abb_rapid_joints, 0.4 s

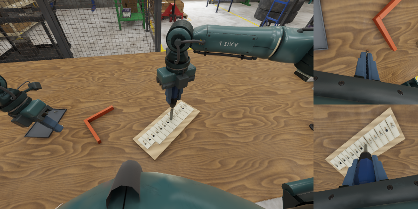R joints 97 36 -94 103 -85 90 -128, 450 -132 142, 0 -1 -100, 25 -97 1, 28. L joints 78 67 -86 100 -75 76 9, 439 284 72, -5 -37 -93, -34 -87 36, 2. Torso joints 309. Base. Camera 109 -14 478, 68 -12 -72, -17 -99 0
T_ROB_R: MoveAbsJ [96.7,36.3,-93.8,102.7,-85.0,89.5,-128.4], vmax, fine, tool0;
T_ROB_R: g_MoveTo 28.4;
T_ROB_L: MoveAbsJ [78.4,66.7,-85.9,99.6,-75.5,75.9,8.9], vmax, fine, tool0;
T_ROB_L: g_MoveTo 1.7;
Set_torso [308.9];
Set_base [0.0,0.0,0.0];

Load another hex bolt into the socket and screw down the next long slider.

T_ROB_R: MoveAbsJ [97.0,36.7,-93.3,102.3,-84.2,89.8,-129.2], vmax, fine, tool0;
T_ROB_R: g_MoveTo 0.1;
T_ROB_L: MoveAbsJ [77.8,68.5,-86.9,103.5,-66.2,70.2,-17.6], vmax, fine, tool0;
T_ROB_L: g_MoveTo 0.0;
Set_torso [303.1];
Set_base [0.0,0.1,0.0];
